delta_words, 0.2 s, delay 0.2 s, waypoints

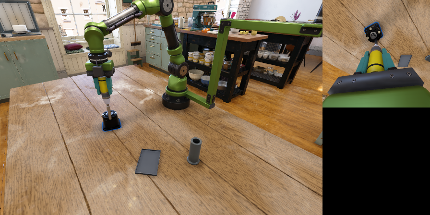R -232 295 607, 0 100 -1, 100 0 7, 34. Camera 494, 1 52 85, 100 -1 0

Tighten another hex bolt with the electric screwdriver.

R left 7 up 20 away 2 tipaway 0 close 34
